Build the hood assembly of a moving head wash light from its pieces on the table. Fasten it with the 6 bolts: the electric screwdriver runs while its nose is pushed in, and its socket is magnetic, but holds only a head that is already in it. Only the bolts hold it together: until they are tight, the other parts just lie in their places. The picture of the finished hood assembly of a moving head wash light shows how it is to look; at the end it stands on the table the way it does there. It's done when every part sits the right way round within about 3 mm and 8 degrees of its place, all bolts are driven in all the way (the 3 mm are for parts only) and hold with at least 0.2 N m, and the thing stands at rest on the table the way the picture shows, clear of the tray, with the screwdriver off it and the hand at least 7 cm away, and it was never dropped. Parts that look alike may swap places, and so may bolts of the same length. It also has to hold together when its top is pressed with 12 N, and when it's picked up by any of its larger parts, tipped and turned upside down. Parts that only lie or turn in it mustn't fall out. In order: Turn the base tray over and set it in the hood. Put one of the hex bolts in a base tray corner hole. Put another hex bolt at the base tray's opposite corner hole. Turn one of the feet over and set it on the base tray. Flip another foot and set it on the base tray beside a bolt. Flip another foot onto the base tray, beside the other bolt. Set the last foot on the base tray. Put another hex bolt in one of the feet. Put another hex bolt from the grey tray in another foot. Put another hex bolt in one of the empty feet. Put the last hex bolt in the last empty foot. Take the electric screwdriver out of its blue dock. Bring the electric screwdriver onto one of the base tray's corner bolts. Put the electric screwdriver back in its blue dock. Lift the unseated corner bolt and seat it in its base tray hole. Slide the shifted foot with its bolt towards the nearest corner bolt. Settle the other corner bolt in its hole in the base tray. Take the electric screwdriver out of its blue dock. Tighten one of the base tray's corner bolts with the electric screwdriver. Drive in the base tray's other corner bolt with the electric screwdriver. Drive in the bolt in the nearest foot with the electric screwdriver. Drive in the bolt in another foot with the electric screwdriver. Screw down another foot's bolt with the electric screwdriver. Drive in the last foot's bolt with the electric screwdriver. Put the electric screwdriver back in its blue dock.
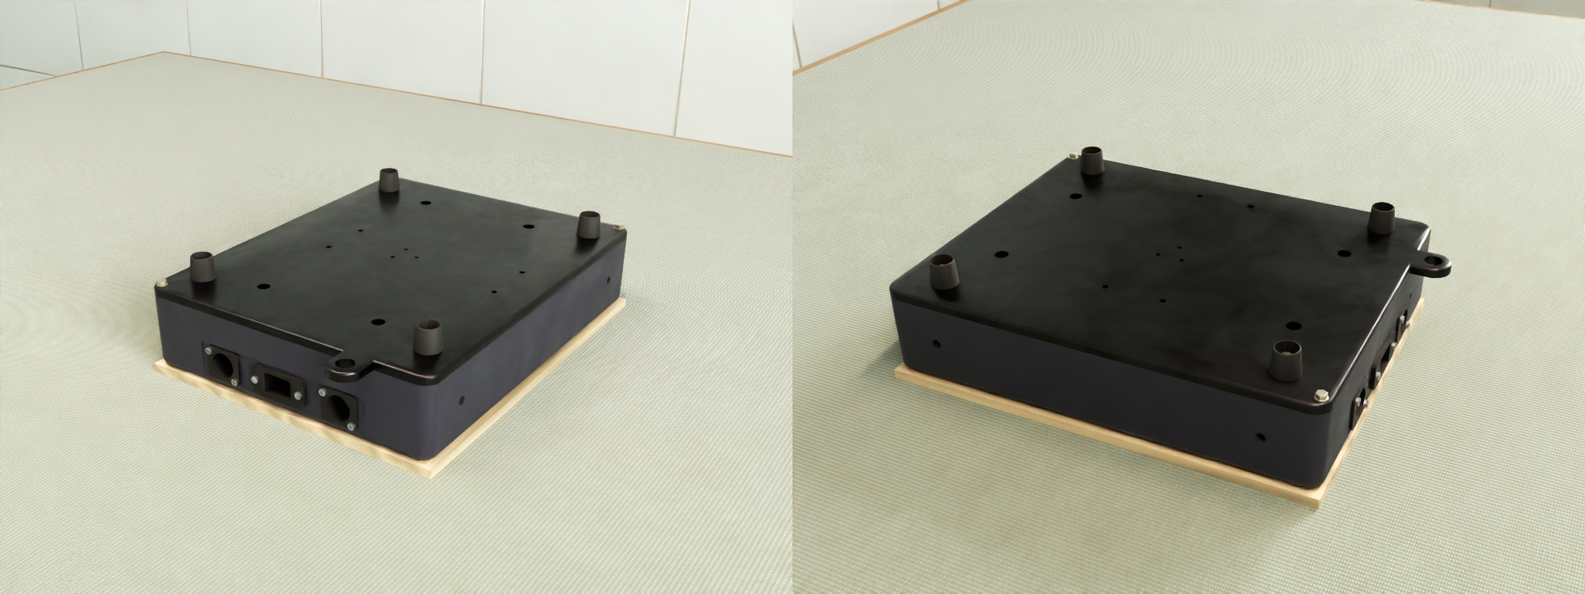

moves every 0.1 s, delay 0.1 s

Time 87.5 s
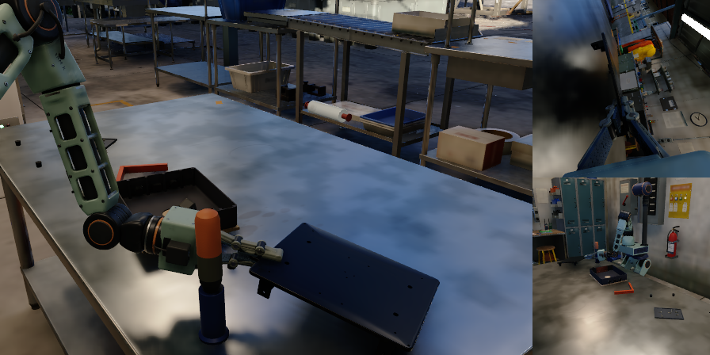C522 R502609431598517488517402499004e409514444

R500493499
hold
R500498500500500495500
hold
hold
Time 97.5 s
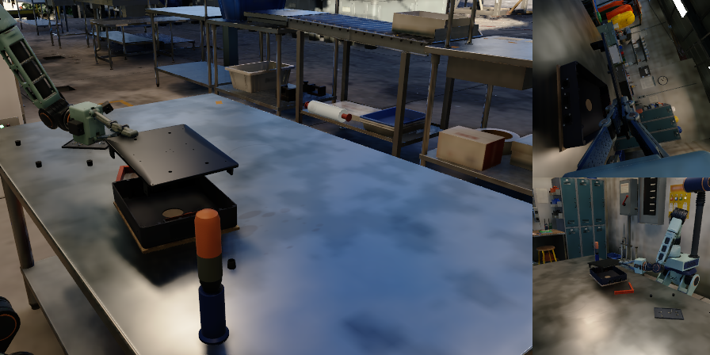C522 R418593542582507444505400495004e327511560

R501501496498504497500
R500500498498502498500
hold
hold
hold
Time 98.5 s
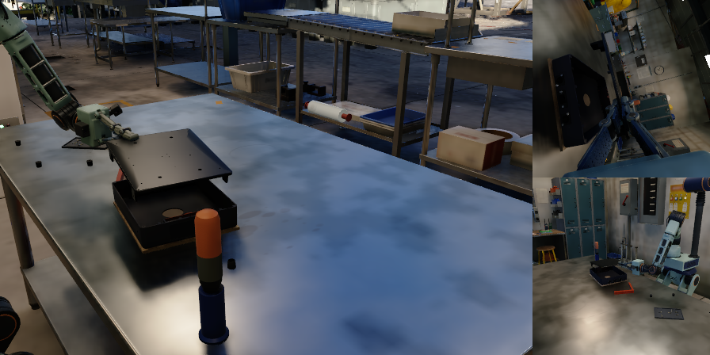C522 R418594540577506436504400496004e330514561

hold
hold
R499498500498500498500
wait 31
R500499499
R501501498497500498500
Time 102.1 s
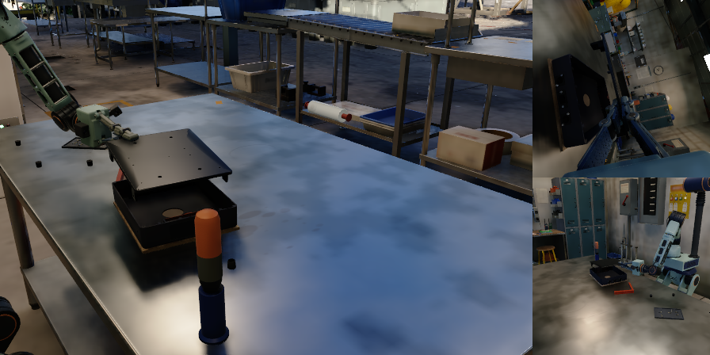C522 R418594540577505436503400496004e330514561

R501503497496500499500
R501504496495500500500
R500506495495500500500
R500507495494500499500
R500507496494500499500
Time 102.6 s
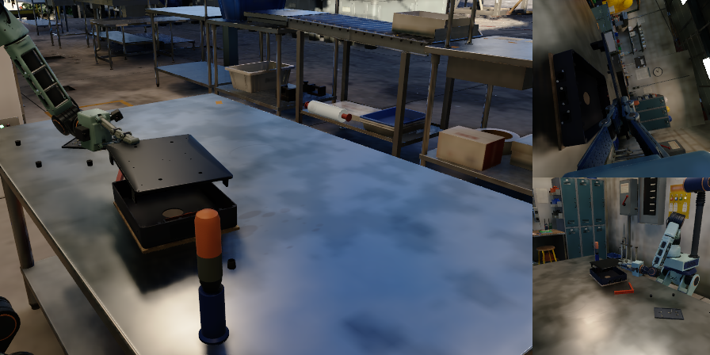C522 R419596539577504436505400500004e331517562

R501506496495500500500
R501506495495500500500
R500506495495500499500
R500507496495500499500
R500507497495500499500
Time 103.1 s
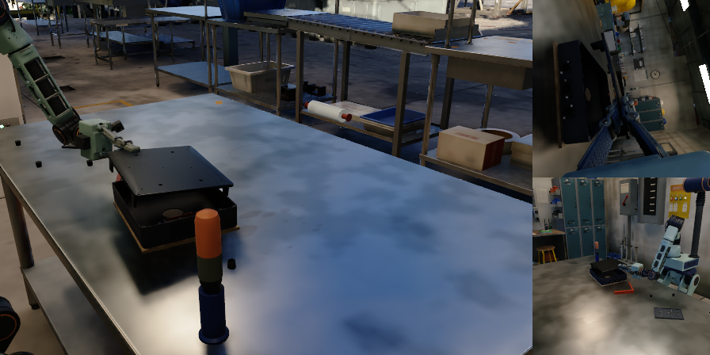C522 R419601536577502436508401507004e332522564

R500507498
R499507499
R500506500
R501505500
R502504500
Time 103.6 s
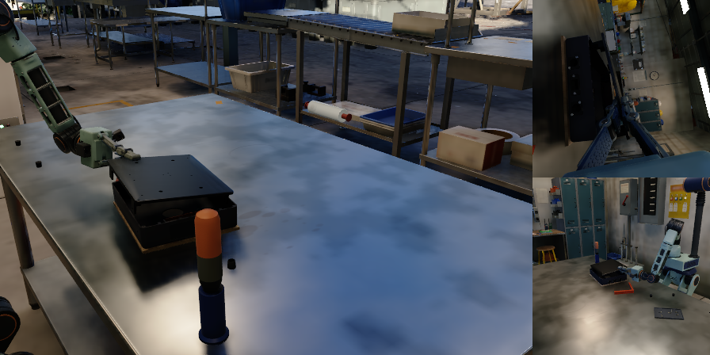C522 R419605535577501436509401510004e333526566

R502501500
R503499501
R504498502498499498500
R504499502
R502500501499499497500
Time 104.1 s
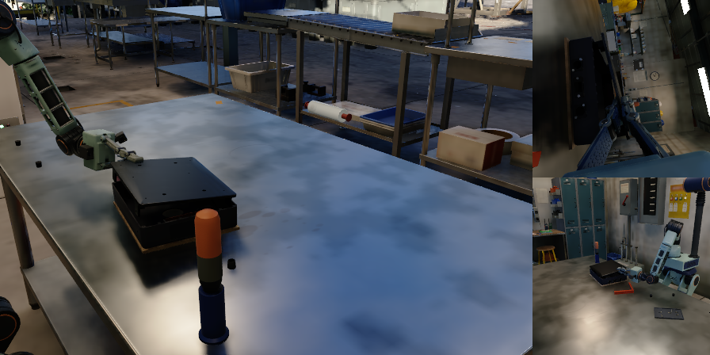C522 R421607536577501436509401510004e334528566

R501501500499499496500
R501502500500498495500
R500503500500498494500
R500504501500498494500
R500504501500498495500
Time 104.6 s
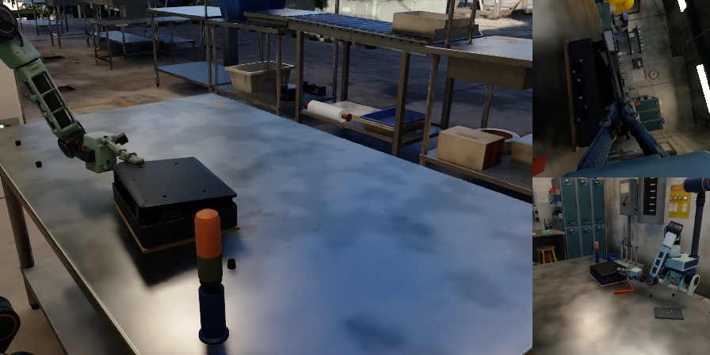C522 R421608536576499436506400508004e334531567

R500504501500498495500
R500503501500498495500
R500502501501499496500
R500501500501499497500
R500499500501499498500
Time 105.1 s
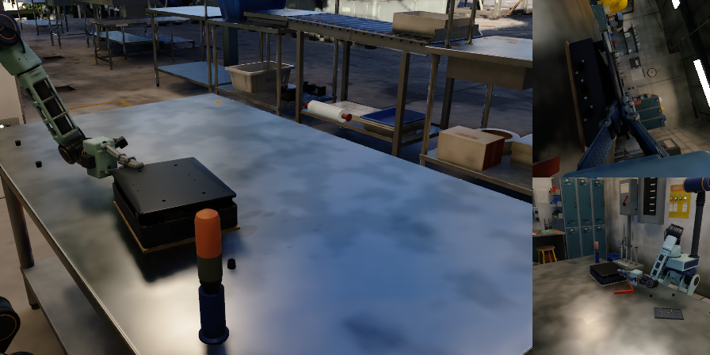C522 R421611536576497435500400505004e334534569

R500498500501500499500
R500498499502499500500
R500498499502499500500
R500499499502500499500
R501499499501500499500
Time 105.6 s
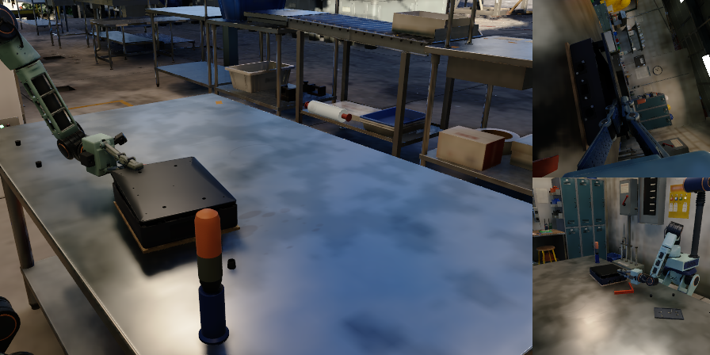C522 R420611535576503436502400499004e334530567

R501499498
R501499497500500499500
R501499496
R500499497
R500499498
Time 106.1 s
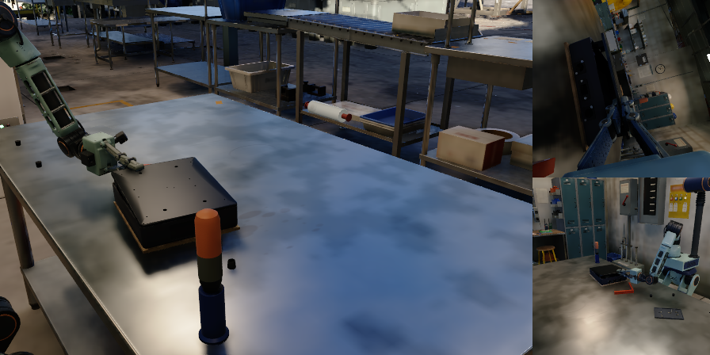C522 R421611534576505436503400496004e335529567

R501499497
hold
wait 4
R501499497499500499514
R500499499502500501506
R499498502504500502500
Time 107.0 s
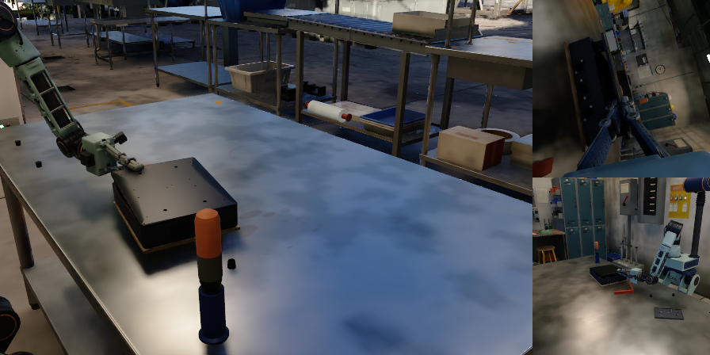C522 R421611534577505436503400496012e335529567

R498498504
R495499505501500500500
R493499507
R491499508
R490500509
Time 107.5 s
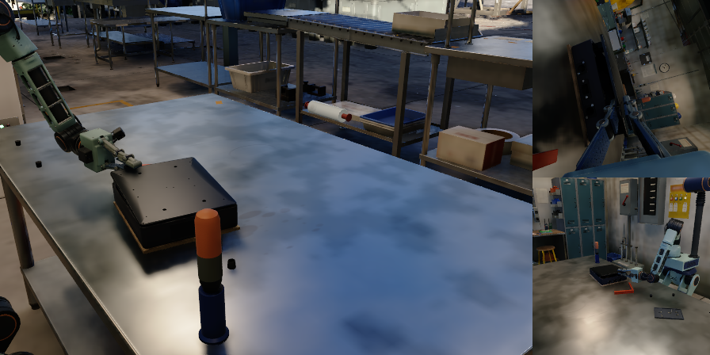C522 R419610536576509436505400493012e334525566

R490500509
R491499509
R491499510
R491500509
R493500506
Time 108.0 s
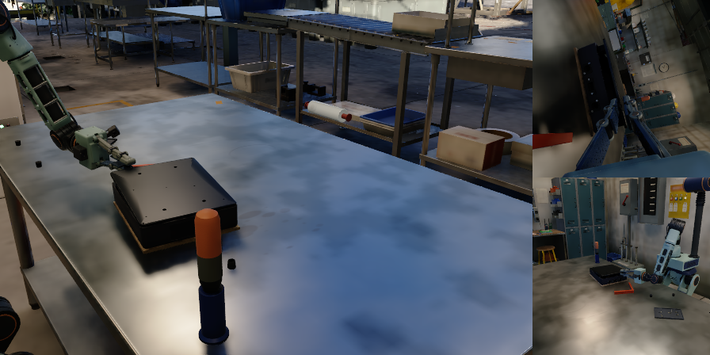C522 R414610541576509436505400493012e331525566

R496500503
hold
hold
R499499500
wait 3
R500501500
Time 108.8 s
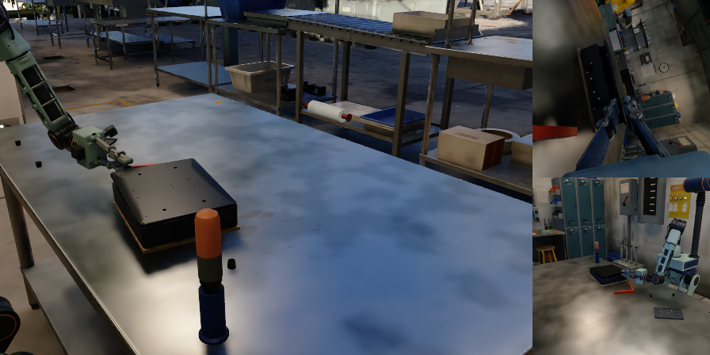C522 R413611542576509436505400493012e330526567

R500501500500501500494
R500501500
R500500500500500500500
hold
hold
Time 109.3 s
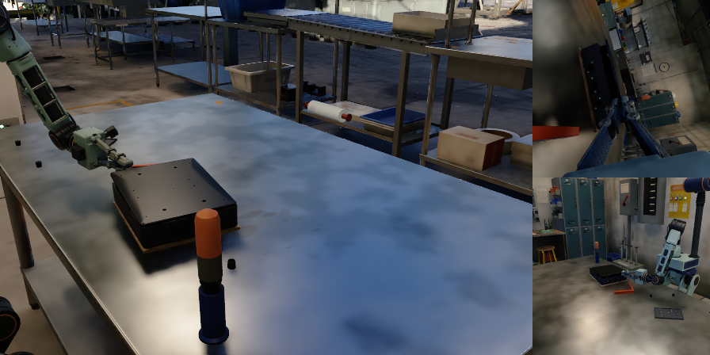C522 R413611542576509436506400493005e330526567

R500500499500500500497
R501501498
R501503497501500500500
R502504497
R501505497502500501500
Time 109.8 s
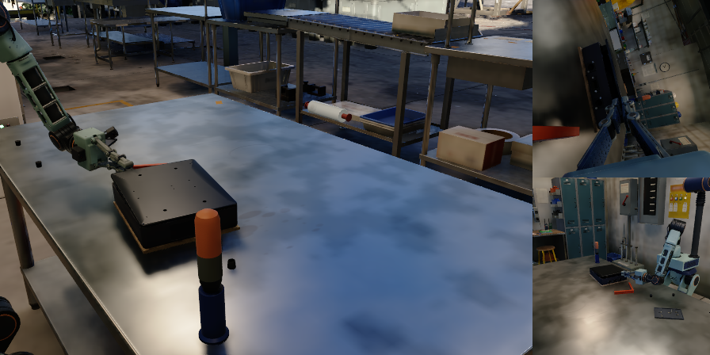C522 R413612541576509436506400492005e330526567

R500506498
R501507498503500501500
R501508498504500501500
R501507497504500501500
R501506497504500501500
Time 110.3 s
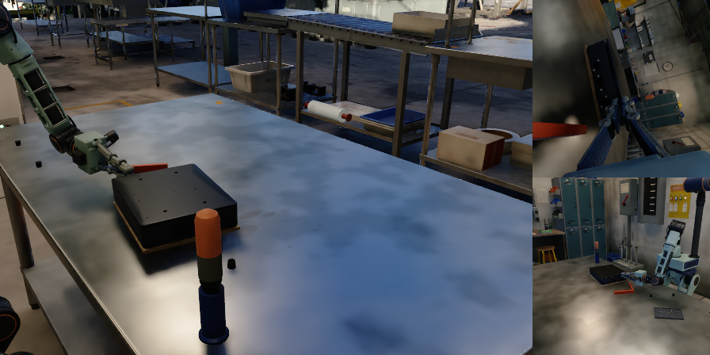C522 R413615541576512436508401490006e331528567

R501505497504500501505
hold
R501504497
hold
hold
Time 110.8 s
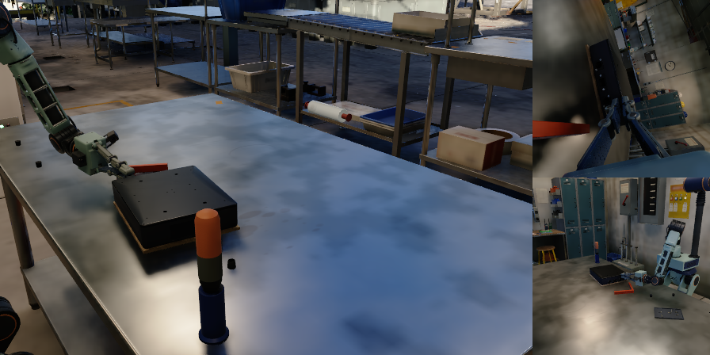C522 R413616541576513437508401489007e331527567

hold
hold
hold
hold
R501504497503501501517
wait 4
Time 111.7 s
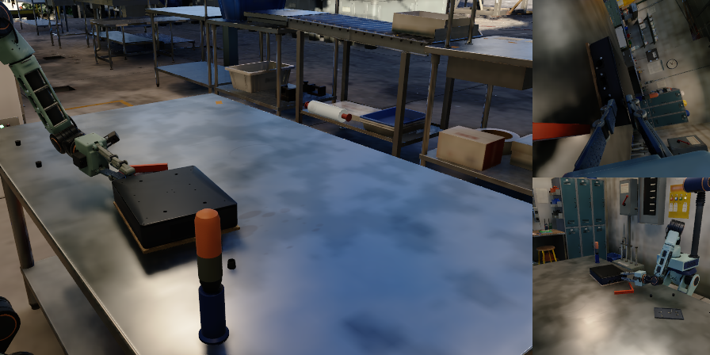C522 R413617540575515436509401487023e332527567

R498499502
R495498504
R491497507
R488496510
R488496510
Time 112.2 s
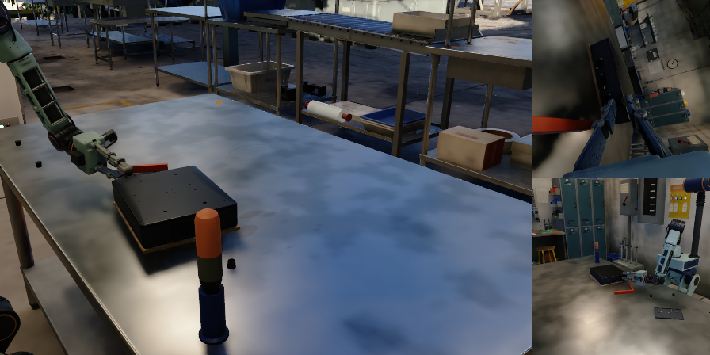C522 R411616542575516436509401486024e331526567

R491497508
R495499504
hold
R500500500
hold
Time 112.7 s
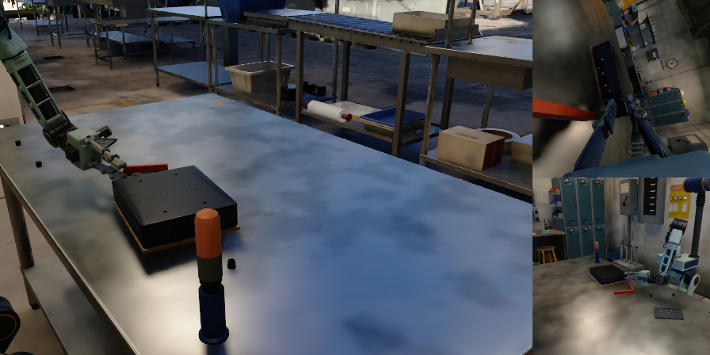C522 R407615545576516436509401486024e328525567

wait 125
R500498500
R500493499
R500487499
R500484500
R501483500
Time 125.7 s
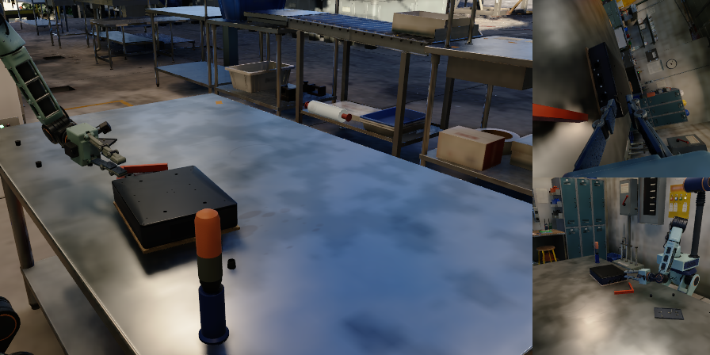C522 R407611545576516436509401486024e328522566

R500484500
R500488500
R500494500
R500498500
hold
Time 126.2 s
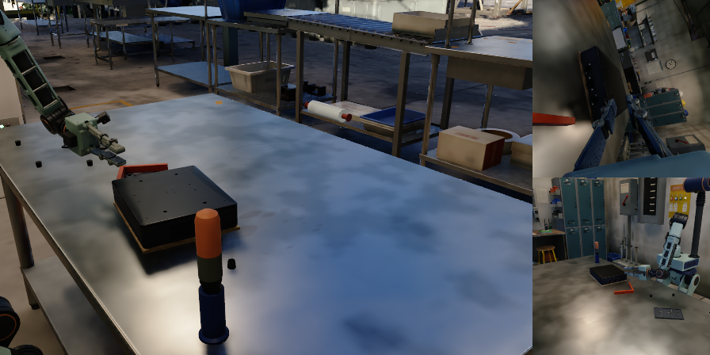C522 R407605545576516436509401486024e327517563

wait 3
B500503500
B500509500
B500517500
B500524500
B500529500
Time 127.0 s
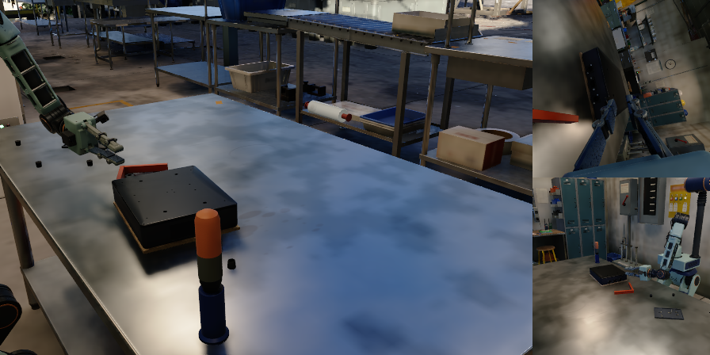C522 R406605547575516436509401486024e324517566

B500531500
B500530500
B500526500
B500519500
B500512500
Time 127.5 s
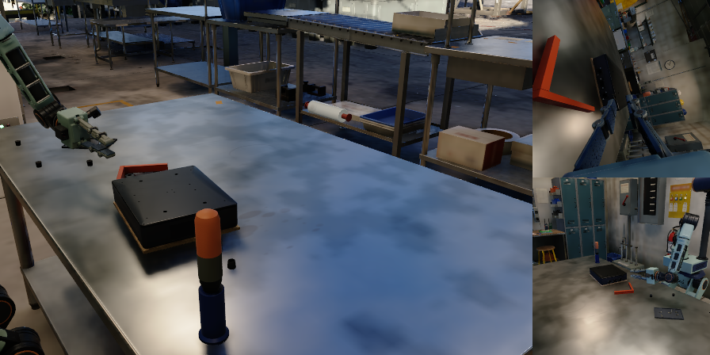C522 R396605560576516436509401486024e315517579

hold
hold
hold
hold
hold
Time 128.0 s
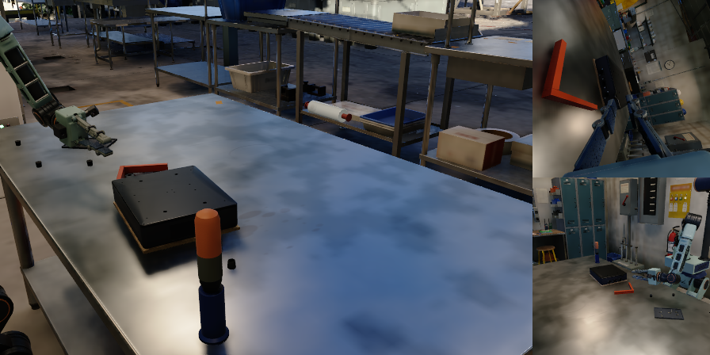C522 R394605563575516436509401486024e313517581

hold
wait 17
R500500500500500500504
R499500503501502501500
R497500506503505503500
R495501511505510506500
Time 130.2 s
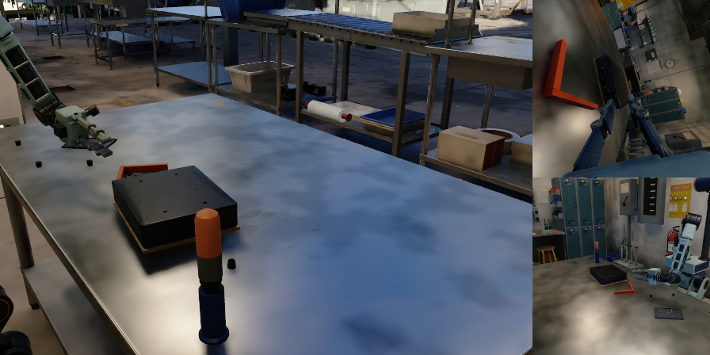C522 R393605564574517435509402485028e314517581

R493502515507514508500
R491502519510518510500
R489503522512521511500
R488504523513522510500
R488505524515522509500
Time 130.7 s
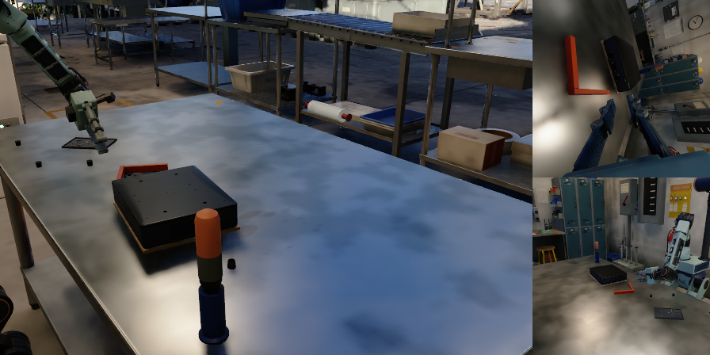C522 R389606574546540421518409464028e323516578

R488506525516522509500
R487506526516523508500
R487506526516523506500
R488506525517522505500
R488507524517522503500
